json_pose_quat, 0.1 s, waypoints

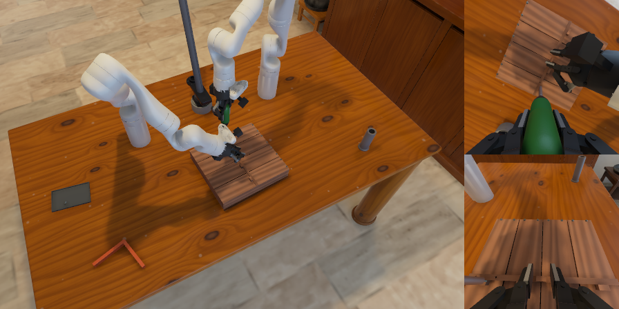R 393 -9 881, -8 66 -75, 100 10 -2, 26. L 291 -19 1014, 1 -2 -100, 50 -87 2, 37. Camera 1078 -391 1966, -51 27 -82, 45 89 1
{"right": {"position": [0.393, -0.009, 0.881], "rotation": [0.268, -0.630, -0.690, -0.233], "gripper": 0.026}, "left": {"position": [0.291, -0.019, 1.014], "rotation": [0.010, 0.966, 0.258, 0.003], "gripper": 0.037}}

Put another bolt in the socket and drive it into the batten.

{"right": {"position": [0.392, -0.009, 0.874], "rotation": [0.249, -0.642, -0.686, -0.234], "gripper": 0.031}, "left": {"position": [0.292, -0.018, 1.016], "rotation": [0.012, 0.967, 0.255, 0.001], "gripper": 0.000}}
